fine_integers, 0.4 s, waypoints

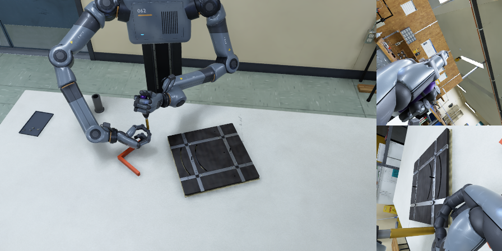R 489 -64 91, -58 81 6, 65 51 -57, 0, tips 17 40 107, 24 50 109, 6 44 68, -13 42 60. L 482 -120 276, -5 -96 27, -98 -1 -22, 0, tips 69 -94 79, 25 -47 84, 6 -35 72, -13 -37 72. Base. Camera 1411 43 1087, -69 5 -73, 7 100 0
48937,-6401,9112,-10597,-10842,-2739,0,1724,3956,10726,2419,5020,10920,560,4412,6764,-1335,4152,6048,48187,-11986,27602,8745,-11649,14736,0,6936,-9391,7901,2459,-4666,8391,560,-3509,7173,-1267,-3661,7151,0,0,0

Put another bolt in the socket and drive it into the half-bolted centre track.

48913,-6421,9153,-10598,-10845,-2745,0,1817,4240,10565,2429,4728,10648,560,4412,6755,-1323,4157,6044,47989,-12135,27618,8757,-11718,14725,0,6722,-9532,7931,2464,-4606,8180,560,-3675,6791,-1274,-3753,6845,1,-6,2
